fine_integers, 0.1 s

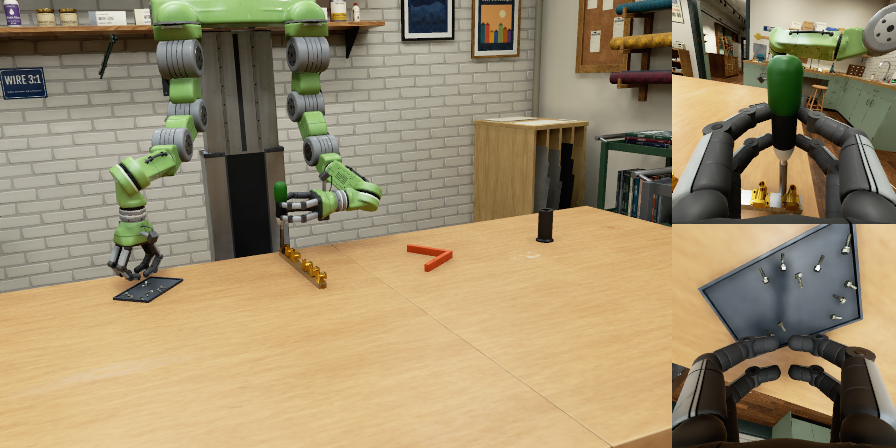R 472 -404 783, -8 -5 -100, 51 -86 0, 8, tips 18 -12 130, 18 12 131, -18 12 131, -18 -12 131. L 439 -18 900, 5 -100 -1, -99 -5 11, 22, tips 19 19 145, 18 -19 145, -18 -19 145, -18 19 146. Base. Camera 1921 -415 1242, -91 34 -25, 36 93 -5
47167,-40380,78286,29985,8234,-1417,805,1825,-1227,13044,1842,1178,13076,-1842,1202,13082,-1842,-1178,13052,43936,-1790,89992,12986,-11055,11559,2191,1899,1902,14486,1842,-1889,14511,-1842,-1860,14517,-1842,1926,14551,0,0,0

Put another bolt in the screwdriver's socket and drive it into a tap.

47172,-40382,78280,29985,8237,-1418,819,1826,-1221,13044,1842,1202,13090,-1842,1173,13102,-1842,-1203,13066,43835,-1840,90028,12976,-11069,11583,696,1843,-1079,12901,1792,2525,11561,-1942,2512,11622,-1942,-2490,11751,-4,-6,-3
